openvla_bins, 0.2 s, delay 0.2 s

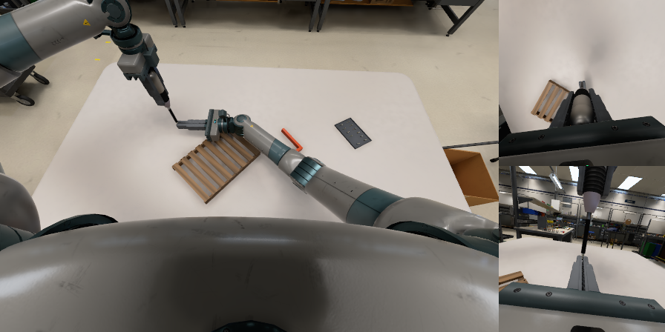R -286 -171 754, -100 -3 7, 5 -91 42, 2. L -297 -235 615, 0 42 91, 6 -91 42, 36. Base. Camera 707, 0 -42 -91

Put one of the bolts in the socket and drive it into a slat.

128 128 128 128 128 128 9 128 129 133 128 128 128 1 128 128 128
